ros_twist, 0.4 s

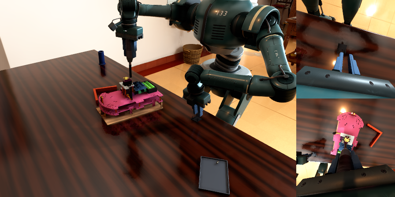R 486 -123 281, 0 0 -100, 34 -94 0, 31. L 326 161 54, -25 -1 -97, -3 100 0, 16. Base. Camera 1024 696 634, -53 -68 -51, -79 62 0

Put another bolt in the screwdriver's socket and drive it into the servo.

right_twist: {linear: {x: 0.004, y: -0.004, z: -0.002}, angular: {x: 0.00, y: 0.00, z: 0.00}}
right_gripper: {position: 0.000}
left_twist: {linear: {x: 0.000, y: 0.000, z: 0.000}, angular: {x: 0.00, y: 0.00, z: 0.00}}
left_gripper: {position: 0.016}
cmd_vel: {linear: {x: 0.000, y: 0.000}, angular: {z: 0.000}}
